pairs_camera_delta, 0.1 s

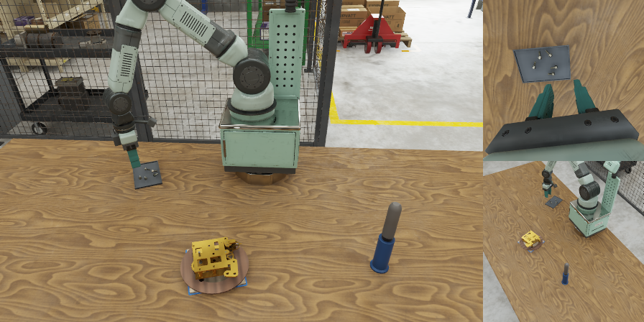R -363 -3 1250, 7 82 57, 39 51 -77, 41. Camera 806, -3 -82 -57

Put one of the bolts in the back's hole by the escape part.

position x=-12 y=-11 z=+31 rotation rx=-0.4 ry=-1.8 rz=+0.9
